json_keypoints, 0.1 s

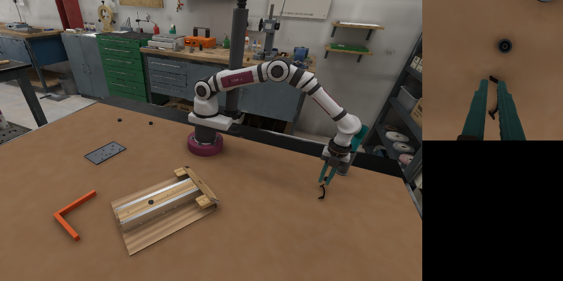R 59 521 39, -2 0 -100, 14 99 0, 13. Camera 785 337 599, -78 -30 -55, -39 92 4
{"arm": {"points": [61.7, 520.7, 159.2, 56.5, 504.7, 39.3, 61.0, 537.5, 39.3]}}

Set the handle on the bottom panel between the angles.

{"arm": {"points": [61.2, 523.5, 159.1, 56.5, 504.9, 39.5, 60.8, 537.8, 38.8]}}
